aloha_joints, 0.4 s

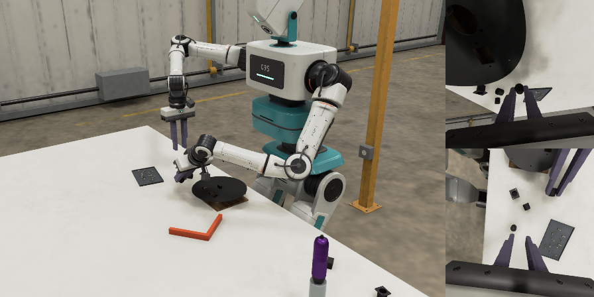R joints 104 54 -117 119 -91 72 -30, 391 -238 107, 0 0 -100, 100 5 0, 30. L joints 35 12 -45 88 -118 70 -43, 464 -88 47, 5 -70 -71, 100 6 1, 21. Torso joints 354. Base. Camera 1081 1237 751, -48 -79 -38, -85 52 -2
[0.606, 0.216, -0.792, 1.531, -2.052, 1.225, -0.759, 0.16, 1.820, 0.945, -2.049, 2.076, -1.581, 1.259, -0.520, 0.23, 0.354, 0.000, 0.000, 0.000]

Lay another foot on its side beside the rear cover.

[0.583, 0.210, -0.806, 1.472, -2.051, 1.175, -0.812, 0.00, 1.820, 0.944, -2.050, 2.077, -1.583, 1.260, -0.517, 0.23, 0.354, 0.000, 0.000, 0.000]
